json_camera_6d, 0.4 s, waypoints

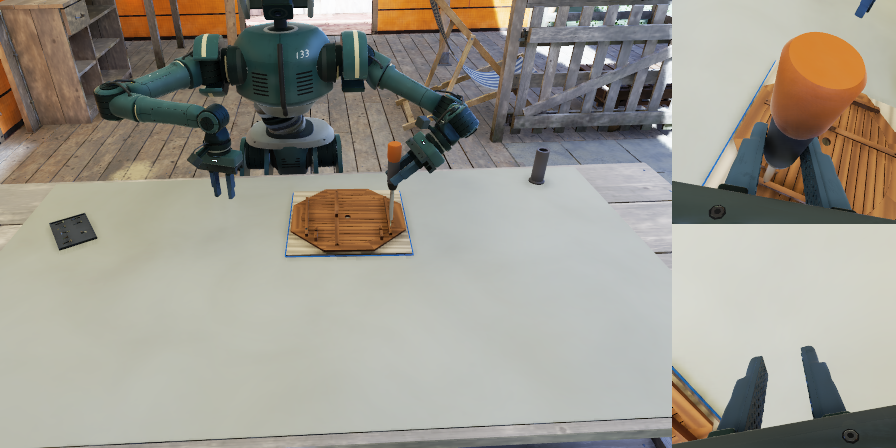R -297 -84 1377, 1 83 55, -95 -16 26, 30. L 143 -118 1278, -77 60 20, -21 -54 81, 29. Base. Camera 793, -1 -83 -55
{"right": {"position": [-0.297, -0.084, 1.377], "rotation": [-0.301, 0.530, -0.792, -0.953, -0.160, 0.255], "gripper": 0.030}, "left": {"position": [0.143, -0.118, 1.278], "rotation": [-0.597, -0.586, -0.548, -0.214, -0.542, 0.813], "gripper": 0.029}, "base": [0.000, 0.000, 0.000]}

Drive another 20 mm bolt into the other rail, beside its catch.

{"right": {"position": [-0.298, -0.084, 1.377], "rotation": [-0.301, 0.530, -0.792, -0.953, -0.160, 0.256], "gripper": 0.030}, "left": {"position": [0.143, -0.117, 1.279], "rotation": [-0.596, -0.587, -0.547, -0.213, -0.541, 0.813], "gripper": 0.000}, "base": [0.000, 0.000, 0.000]}
